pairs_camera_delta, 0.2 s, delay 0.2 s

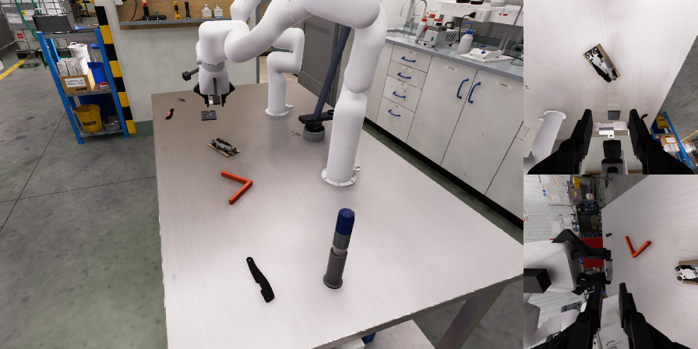R -193 -338 1173, 22 81 -54, -9 56 82, 22. L -171 -274 1104, -9 56 83, -98 9 -17, 47. Camera 645, 0 -83 -56

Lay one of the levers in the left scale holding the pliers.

R: position x=-9 y=-7 z=+16 rotation rx=+1.2 ry=-2.0 rz=+1.6 grip=+5 | L: position x=-7 y=+6 z=+16 rotation rx=-3.1 ry=+5.2 rz=+5.6 grip=-11
